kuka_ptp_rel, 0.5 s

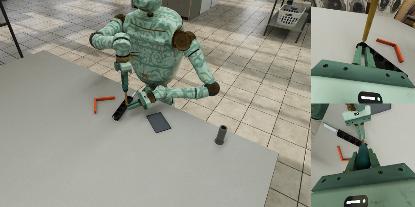R joints 100 -10 -70 67 134 -138 -17, 484 104 257, -1 0 -100, 57 82 0, 32. L joints 24 51 -56 125 -18 -31 -105, 471 108 73, 78 -57 -26, -59 -81 0, 11. Torso joints 257. Base. Camera 1184 725 866, -66 -41 -63, -54 84 3

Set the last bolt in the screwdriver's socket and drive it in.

R: PTP_REL {A1 -5.59, A2 4.57, A3 1.77, A4 0.08, A5 -6.61, A6 0.42, A7 -6.85}
R: GRIP(22.0)
L: PTP_REL {A1 13.89, A2 -9.03, A3 -11.47, A4 1.39, A5 28.85, A6 -25.73, A7 -7.00}
L: GRIP(0.0)
